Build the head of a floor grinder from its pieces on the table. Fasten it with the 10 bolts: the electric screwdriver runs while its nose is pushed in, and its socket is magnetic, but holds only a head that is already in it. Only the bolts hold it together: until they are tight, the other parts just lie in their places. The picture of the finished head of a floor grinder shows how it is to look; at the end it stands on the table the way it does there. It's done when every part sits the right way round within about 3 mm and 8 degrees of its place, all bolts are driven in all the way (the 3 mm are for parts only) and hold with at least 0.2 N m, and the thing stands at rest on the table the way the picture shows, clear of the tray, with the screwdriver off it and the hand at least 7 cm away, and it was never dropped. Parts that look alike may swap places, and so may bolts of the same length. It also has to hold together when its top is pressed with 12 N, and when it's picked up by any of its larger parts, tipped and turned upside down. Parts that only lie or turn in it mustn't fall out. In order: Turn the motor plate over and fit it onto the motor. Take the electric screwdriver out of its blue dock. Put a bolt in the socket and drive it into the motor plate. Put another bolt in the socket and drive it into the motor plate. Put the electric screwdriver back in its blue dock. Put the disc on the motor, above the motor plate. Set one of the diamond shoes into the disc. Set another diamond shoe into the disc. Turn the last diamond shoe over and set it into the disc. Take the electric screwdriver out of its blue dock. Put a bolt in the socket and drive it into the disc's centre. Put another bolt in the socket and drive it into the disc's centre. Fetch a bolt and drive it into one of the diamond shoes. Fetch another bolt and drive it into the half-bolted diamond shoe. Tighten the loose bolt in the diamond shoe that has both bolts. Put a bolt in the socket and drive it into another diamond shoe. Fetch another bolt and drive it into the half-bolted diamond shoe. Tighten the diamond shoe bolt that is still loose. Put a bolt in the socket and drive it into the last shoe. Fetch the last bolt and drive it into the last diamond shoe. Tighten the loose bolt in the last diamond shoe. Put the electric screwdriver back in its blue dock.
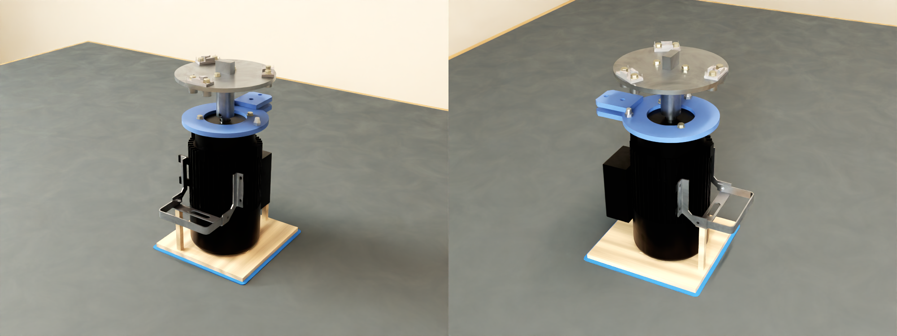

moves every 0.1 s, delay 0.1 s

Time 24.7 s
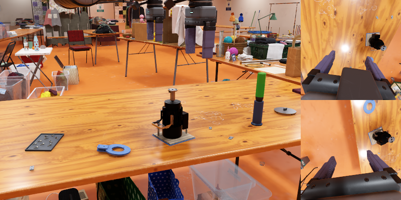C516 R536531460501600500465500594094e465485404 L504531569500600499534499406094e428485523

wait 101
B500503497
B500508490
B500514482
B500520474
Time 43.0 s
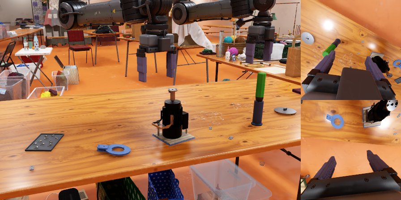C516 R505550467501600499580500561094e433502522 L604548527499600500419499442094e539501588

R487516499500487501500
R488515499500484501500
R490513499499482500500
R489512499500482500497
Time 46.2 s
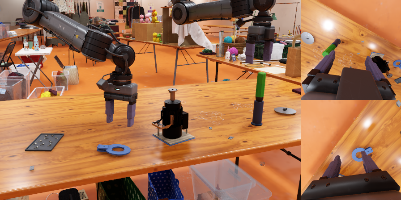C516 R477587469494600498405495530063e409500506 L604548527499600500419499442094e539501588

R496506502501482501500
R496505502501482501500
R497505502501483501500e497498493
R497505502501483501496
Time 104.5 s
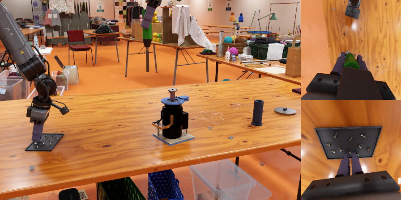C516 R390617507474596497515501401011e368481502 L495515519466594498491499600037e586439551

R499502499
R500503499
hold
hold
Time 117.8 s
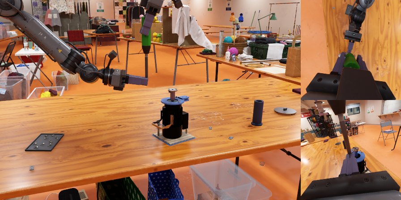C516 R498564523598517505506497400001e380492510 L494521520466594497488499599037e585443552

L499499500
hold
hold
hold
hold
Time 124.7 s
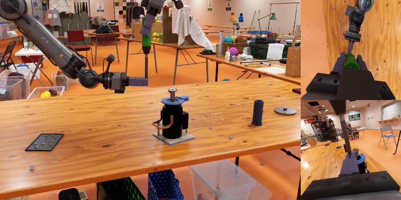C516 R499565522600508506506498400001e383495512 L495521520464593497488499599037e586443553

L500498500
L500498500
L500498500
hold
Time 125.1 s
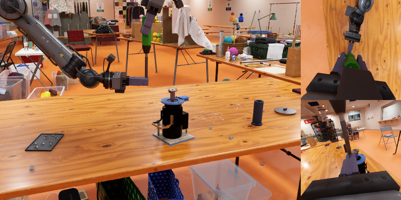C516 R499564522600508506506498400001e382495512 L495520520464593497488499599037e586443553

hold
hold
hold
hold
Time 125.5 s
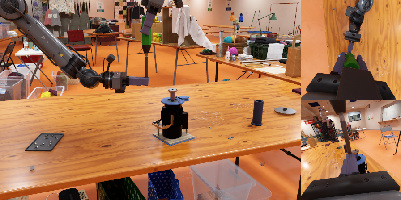C516 R499564522600507506506498400001e383495512 L495520520464593497488499599037e586443553

hold
L500500500
L500501500
L500502500
L500503500
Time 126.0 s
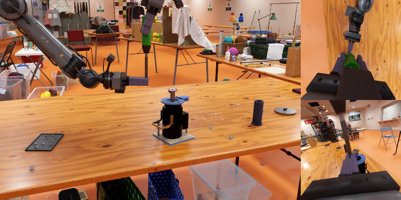C516 R499564522600508506506498400001e383495512 L495520520464593497488499599037e586443553

L500504500
L500504500
hold
hold
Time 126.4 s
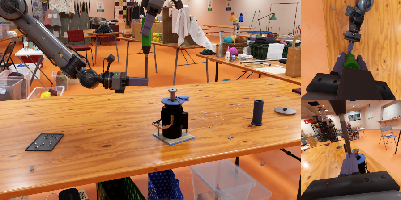C516 R499565522600508506506498400001e383495512 L494521520464593497488499599037e586444553

L501500501
L501498500
L500497500
L500498500
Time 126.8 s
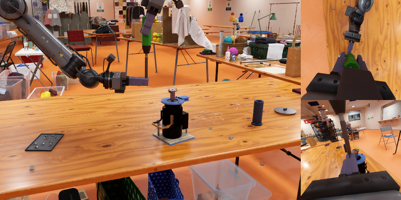C516 R499564523600508506506498400001e382495512 L495520520464593497488498599037e586443553

L500499500
hold
hold
hold
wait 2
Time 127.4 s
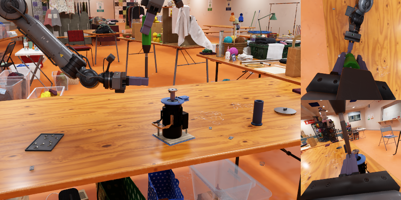C516 R499564522600507506506498400000e383495512 L495520520464593497488499599037e586443553

hold
hold
hold
hold
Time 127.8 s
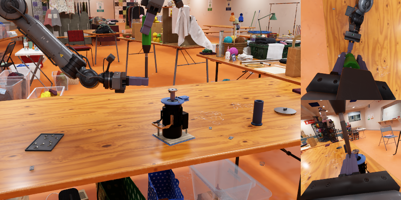C516 R499564522600507506506498400001e383495512 L495520520464593497488499599037e586443553

hold
L500499500
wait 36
L500497500
L500495500
L500492499
L500489499
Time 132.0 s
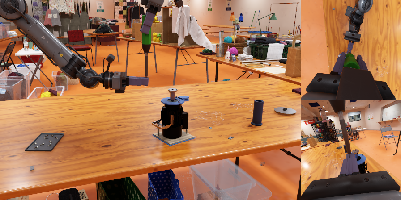C516 R499564522600507506506498400001e383495512 L495519520464593497488499599037e586442553

L501490499
L501493500
L500496500
L500498500
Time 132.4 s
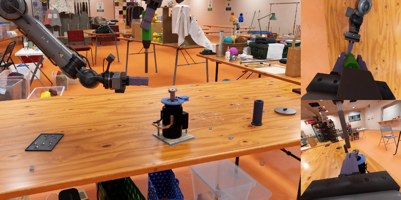C516 R499564522600507506506498400001e383495512 L495516520464593497488499599037e586440553

hold
hold
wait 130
L501500500
L504504501
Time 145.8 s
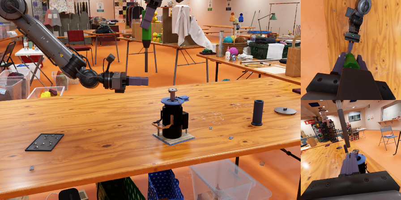C516 R499564522600507506506498400001e383495512 L495515520464593497488499599037e586440553

L505506501
L502506501
L500505500
L500504500
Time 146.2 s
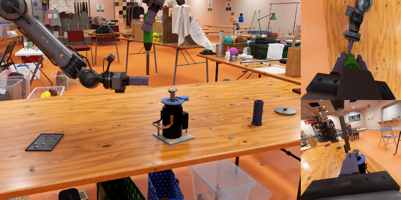C516 R499564522600507506506498400001e383495512 L496518520464593497488499599037e587442554

L501502499
L500501499
L500501500
L500501500
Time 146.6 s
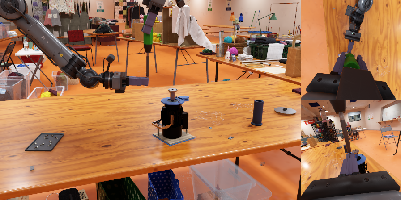C516 R499564522600507506506498400001e383495512 L496520520464593497488499599037e587443554

L501502500
L500502500
R500499500 L500503500e500499500
L500503500
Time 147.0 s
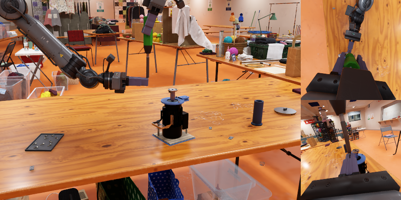C516 R499565523600508506506498400001e383495512 L496521520464593497488499599037e587443555

L501504500
hold
L500504500
L500503500
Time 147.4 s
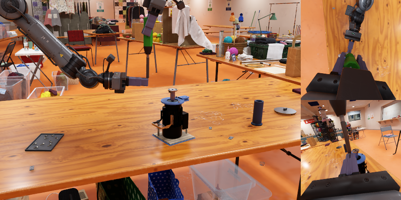C516 R499565523600508506506498400001e383495512 L496521520464593497488499599037e587443555

L500501500
L500498500
L500497500
L500498500
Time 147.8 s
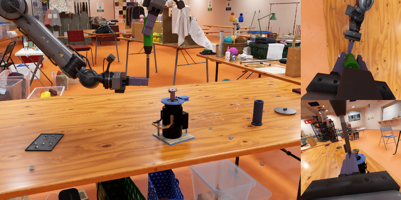C516 R499564523600507506506498400001e383495512 L496521520464593497488498599037e587443554

L500499501
hold
L500499500
hold
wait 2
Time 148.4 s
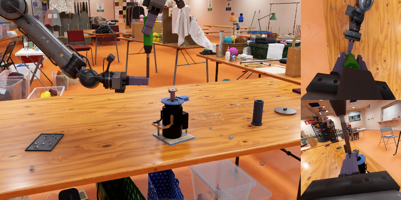C516 R499564522600507506506498400001e383495512 L496520520464593497488499599037e587443554

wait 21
R500501500500500500514
R500501500500500500510
hold
hold
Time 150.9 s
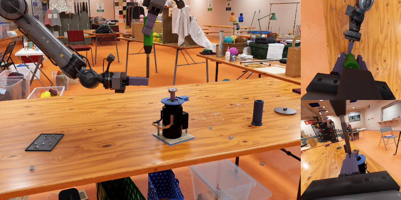C516 R499564523600507506506497400001e383495512 L496521520464593497488499599037e587443554

hold
hold
R498500500
R494501499
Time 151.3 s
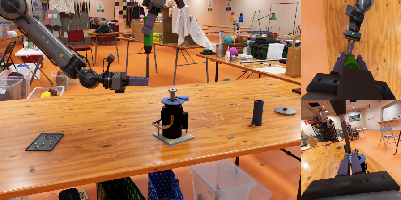C516 R499564523600507506506498400011e383495512 L496520520464593497488499599037e587443554

R487504498
R478507497499500501500
R473510496497501504504 L502500500
R470513494495502509500 L505500499
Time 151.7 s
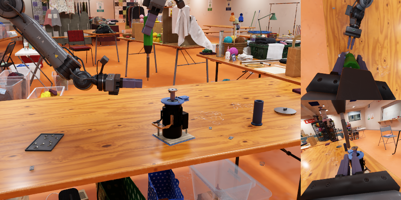C516 R491567521599509505506496400011e380493512 L496520520464593497488499599037e587443554

R471514492493502513500 L512501499
R472514492492501516500 L521502497
R473513493492501516504e480483493 L527507496500500499500
R473513493492501516497 L529514496
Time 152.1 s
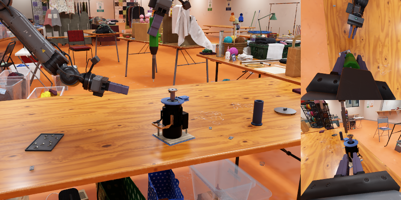C516 R478573518596530501505486401015e372487509 L503522519464593497488499599037e589442558

R473513493492500517500 L524520498500500499500
R473512492492500517500 L516524499
R472512492493499516508e493486482 L507523498
R472513493493499516500e500487474 L503519500
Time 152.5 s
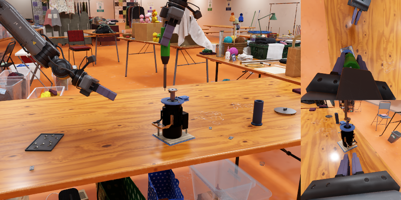C516 R466579515585553496510477403012e364480505 L512532518465594497489499599037e592444565

R473512491493499517500e503488474 L502513499
R473512494493498517500e505489475 L502509500
R472512494493498517500e508490475 L501506500
R472512493494498517500e509491477
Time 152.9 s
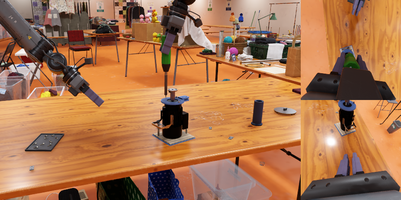C516 R453584512569572491519470407013e365475494 L513538518466594497489499599037e591448566

R472512492495497517500e509492480
R471512493495497518500e509493482
R471512493495497518500e508494485
R471512493495497517500
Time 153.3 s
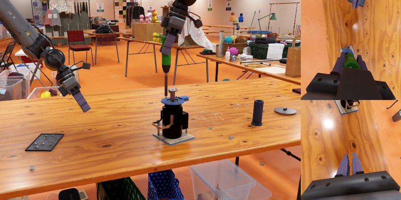C516 R440590508548587487531469410013e369471485 L513538518466594497488499599037e591448566

R471511493496496517500e505496492
R471511494497496518500
R472510493497496518500
R471510495498496518500 L500499500
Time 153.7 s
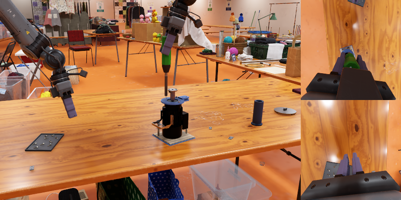C516 R426595505524596483544474414013e371469481 L513538518466594497488499599037e591448566

R470510494498496518500e507501494
R471509493498496518500e512502491
R471509493499496518504
R471509493500496518500
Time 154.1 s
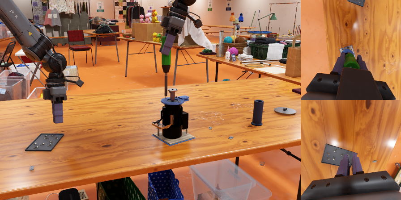C516 R413599502498598481556485418013e374470479 L513538518466594497488499599037e591448566

R470512494500496517500e515509498
R470517494500497515500
R475523494500498511494
R482528497501499506500
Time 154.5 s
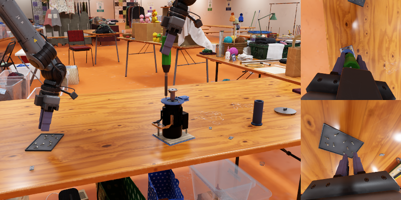C516 R399605499476595479562499422017e380473478 L513538518466594497488499599037e591448566

R491526498
R497519499
R499510500
R500504500
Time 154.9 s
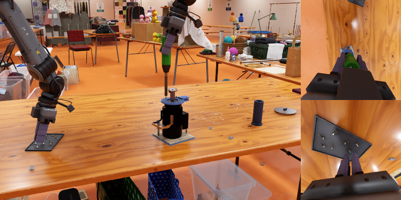C516 R395615498473594480563501422011e385480482 L513538518466594497488499599037e591448566

hold
hold
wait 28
L500500500
L500501500
